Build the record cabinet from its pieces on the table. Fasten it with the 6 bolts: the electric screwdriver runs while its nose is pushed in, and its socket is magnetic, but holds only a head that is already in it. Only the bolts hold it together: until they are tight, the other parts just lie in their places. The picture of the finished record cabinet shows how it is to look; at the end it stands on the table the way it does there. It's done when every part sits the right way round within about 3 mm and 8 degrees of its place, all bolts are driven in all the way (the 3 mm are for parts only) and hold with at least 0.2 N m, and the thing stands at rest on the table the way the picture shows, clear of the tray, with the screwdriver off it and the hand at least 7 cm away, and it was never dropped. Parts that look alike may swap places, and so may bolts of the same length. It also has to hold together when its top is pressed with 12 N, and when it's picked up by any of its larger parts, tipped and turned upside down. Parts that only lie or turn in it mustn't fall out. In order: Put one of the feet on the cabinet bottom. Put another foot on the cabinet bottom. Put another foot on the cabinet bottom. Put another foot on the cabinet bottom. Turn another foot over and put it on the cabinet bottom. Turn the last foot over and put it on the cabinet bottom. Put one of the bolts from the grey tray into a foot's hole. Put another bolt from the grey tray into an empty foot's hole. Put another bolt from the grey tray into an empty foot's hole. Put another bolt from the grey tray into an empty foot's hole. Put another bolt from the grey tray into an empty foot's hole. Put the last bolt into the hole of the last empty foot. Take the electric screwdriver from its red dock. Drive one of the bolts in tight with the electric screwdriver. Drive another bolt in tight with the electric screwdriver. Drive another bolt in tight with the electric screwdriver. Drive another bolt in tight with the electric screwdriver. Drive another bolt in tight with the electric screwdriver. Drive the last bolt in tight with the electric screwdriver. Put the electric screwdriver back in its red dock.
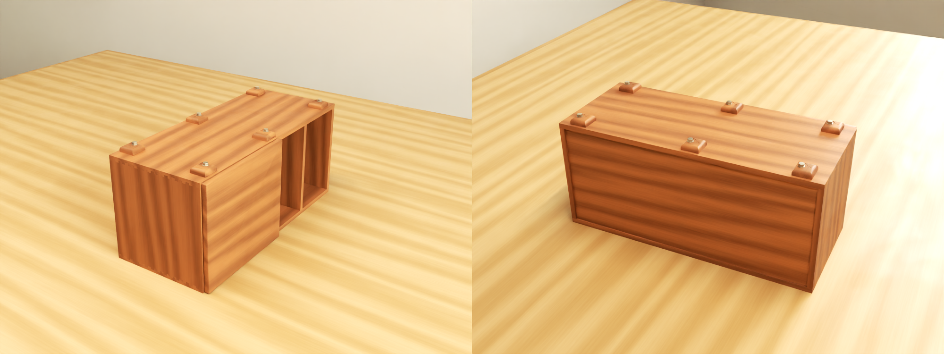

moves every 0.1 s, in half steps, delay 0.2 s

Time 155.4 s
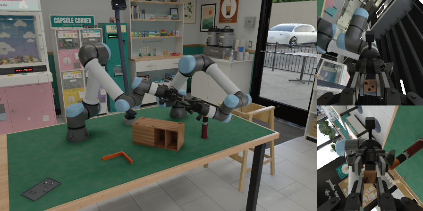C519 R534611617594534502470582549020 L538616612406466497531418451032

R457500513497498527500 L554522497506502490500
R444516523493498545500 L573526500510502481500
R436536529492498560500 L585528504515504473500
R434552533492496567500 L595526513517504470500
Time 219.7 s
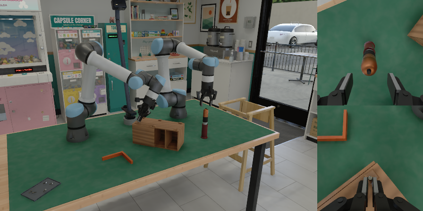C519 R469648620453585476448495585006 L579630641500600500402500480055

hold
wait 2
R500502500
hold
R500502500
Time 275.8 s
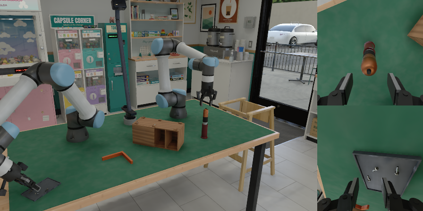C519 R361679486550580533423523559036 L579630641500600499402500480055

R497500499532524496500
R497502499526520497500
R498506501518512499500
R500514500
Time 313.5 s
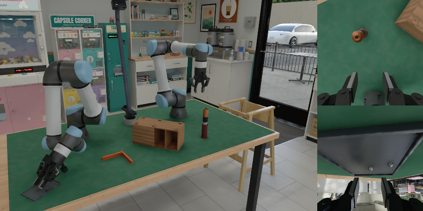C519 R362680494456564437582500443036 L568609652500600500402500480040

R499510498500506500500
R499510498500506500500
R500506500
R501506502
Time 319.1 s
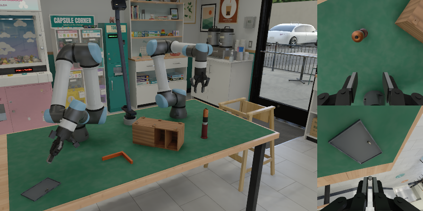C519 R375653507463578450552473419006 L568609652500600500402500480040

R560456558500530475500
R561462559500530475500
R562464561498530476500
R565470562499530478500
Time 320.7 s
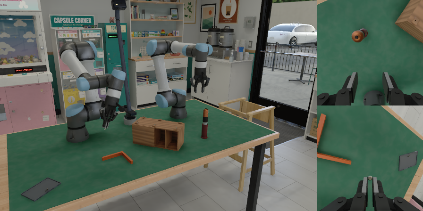C519 R431634562476591465447458427006 L568609652500600500402500480040

R570502566491534484500
R572504567492534486500
R575504568492534486500
R572502567492532486500
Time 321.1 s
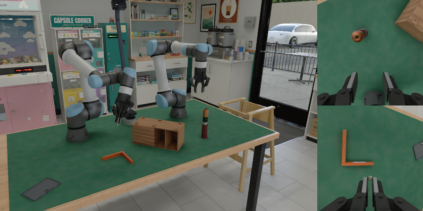C519 R446634577478591465426461446006 L568609652500600500402500480040

R572502567491532484500
R573502569491534484500
R575502568490534487500
R573500564490532487500
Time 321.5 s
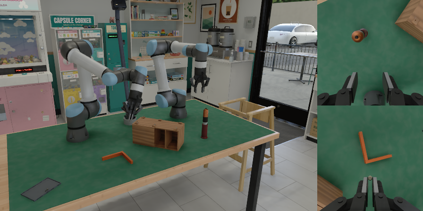C519 R461634592478591463411466469006 L568609652500600500402500480040

R572500565489532485500
R572502565489532485500
R572502565488532486500
R572502565488532486500
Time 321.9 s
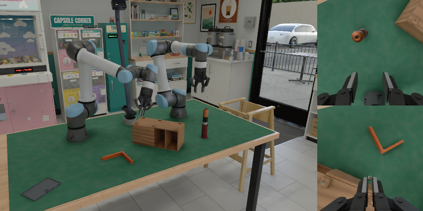C519 R476633607478589461404474495006 L568609652500600500402500480040

R572502567487534485500
R572506565487532485500
R571512568488532486500
R563522558488528486500
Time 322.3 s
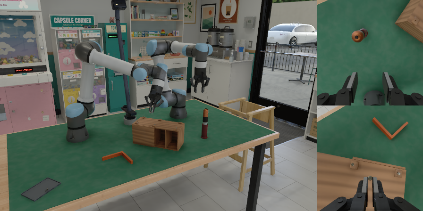C519 R491633621477588458403485521006 L568609652500600500402500480040

R554532550488526486500
R539540536489522488500
R520544519492518491500
R508540507496510493500
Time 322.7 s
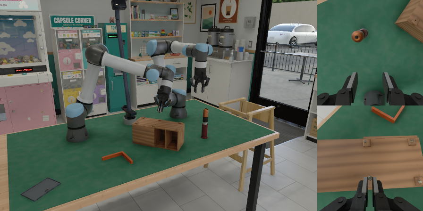C519 R504638633476586454409497542006 L568609652500600500402500480040

R504530502
R500518500500500500500
R499508498
hold
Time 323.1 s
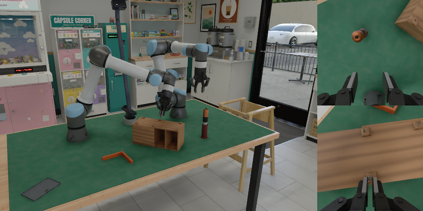C519 R506646635476585453412502548006 L568609652500600500402500480040

hold
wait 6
R500504500
R500508500502500503500
R499508498
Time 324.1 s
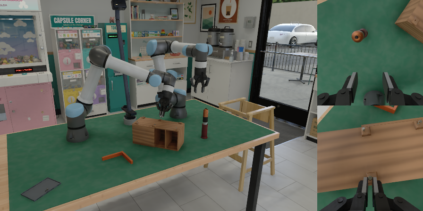C519 R506646635476585453412502548006 L568609652500600500402500480040

R501506497
R500504500
R500504500
hold
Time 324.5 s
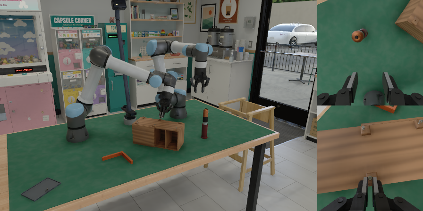C519 R506647635475585454412500548006 L568609652500600500402500480040

R500502500
hold
R500502500
R500502500
R500504500
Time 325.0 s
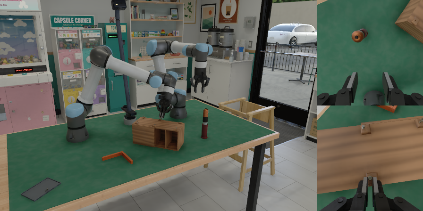C519 R506648635475585454412500548006 L568609652500600500402500480040

hold
R500504500
R500504500
R500504500
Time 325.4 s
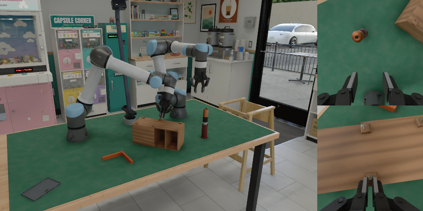C519 R506649635475585454412500548006 L568609652500600500402500480040

hold
R500502500
hold
hold
hold
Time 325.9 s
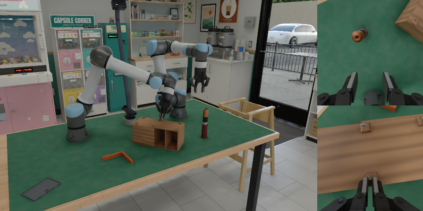C519 R506649635475585454412500548006 L568609652500600500402500480040

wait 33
R500500500500500500514
R500500500500500500508
hold
hold
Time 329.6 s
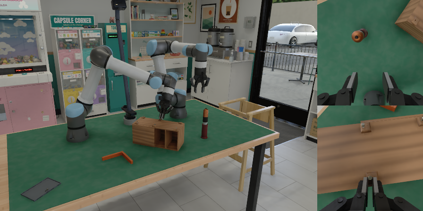C519 R506649635475585454412500548017 L568609652500600500402500480040

R500496500
R500484500
R497468499
R494452494504494502500
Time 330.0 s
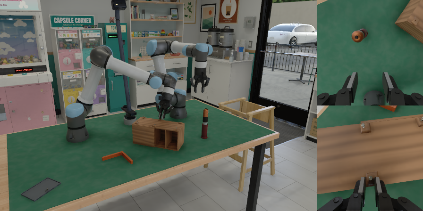C519 R506649635475585454412500548014 L568609652500600500402500480040

R484442484506490503500
R461446460510484506500
R443462440513482506500
R434476429513480506500
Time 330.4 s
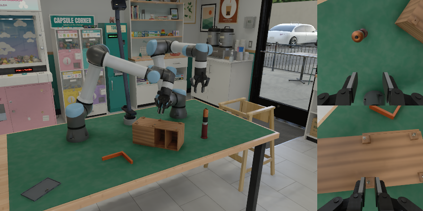C519 R503638632476586455410497543014 L568609652500600500402500480040

R431488427511480507500
R427494424510478506500
R428498426510478506500
R431500427510480506500
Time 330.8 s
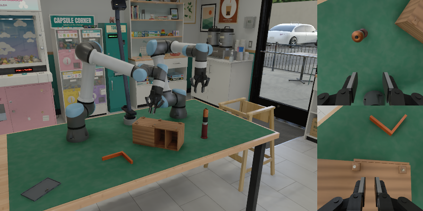C519 R488634616478589460405489528014 L568609652499600499402499480040

R431502427510480506500
R428500426510478506500
R429498428510478506530
R429498428509480504500
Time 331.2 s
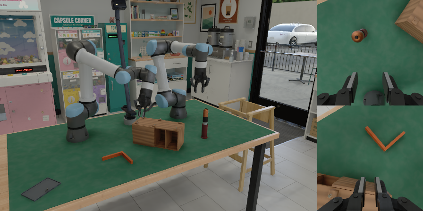C519 R473634600481592465402484511014 L568609652499600499402499480040

R429500428509480504500
R430500425509478504500
R427500424509478504500
R428498426507478505500
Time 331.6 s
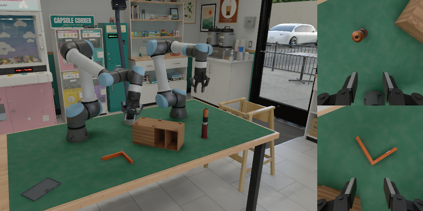C519 R457634584483594469402481493044 L568609652499600499402499480040

R430500425507478505500
R429500428509478504500
R428500426509478504500
R429500428508478502500
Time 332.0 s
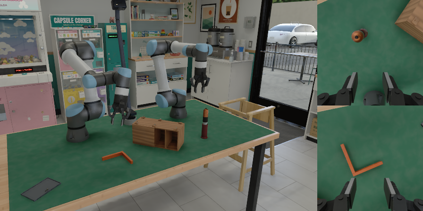C519 R441634568486595474405479475044 L568609652500600499402499480040

R428502426508478502500
R431500427506478503500
R430502425506478503500
R428504426508476502500
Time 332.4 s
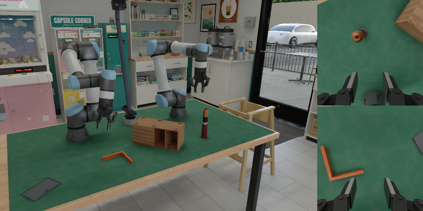C519 R426634552489597479411480458044 L568609652500600499402499480040

R428508426508476502500
R430512425508478502500
R432516428507478501500
R429522428507476501500
